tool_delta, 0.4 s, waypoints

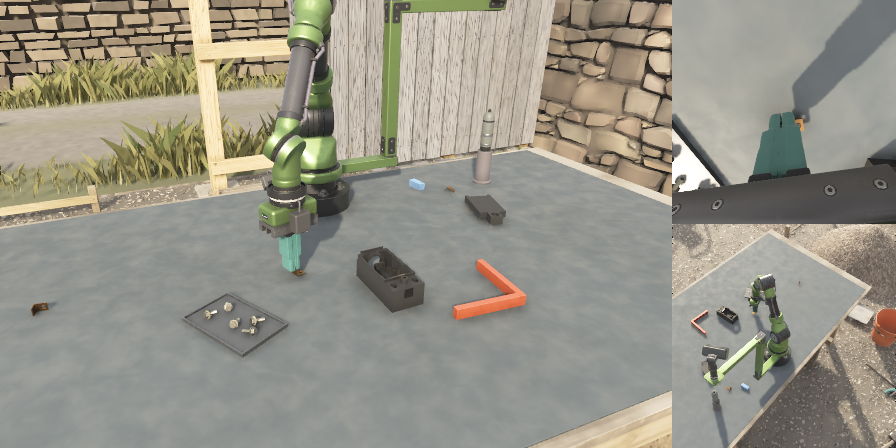R -89 463 819, 0 100 0, 77 0 64, 0. Camera 493, 0 43 90, 100 1 0

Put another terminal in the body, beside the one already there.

R457532451499500453500
